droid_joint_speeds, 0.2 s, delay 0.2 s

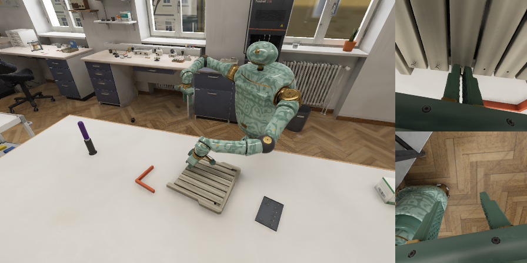R joints 133 80 -125 120 -119 101 -3, 412 -391 151, 0 0 -100, 17 -98 0, 58. L joints 76 27 -65 65 102 -83 -10, 654 146 50, 18 -37 -91, 90 43 0, 6. Torso joints 246. Base. Camera 977 821 823, -39 -71 -58, -88 47 0

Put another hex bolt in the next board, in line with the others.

[0.00, 0.00, 0.00, 0.00, 0.00, 0.00, 0.00, 0.48, 0.00, 0.00, 0.00, 0.01, 0.00, 0.00, 0.00, 1.00, -0.001, 0.000, 0.000, 0.00]
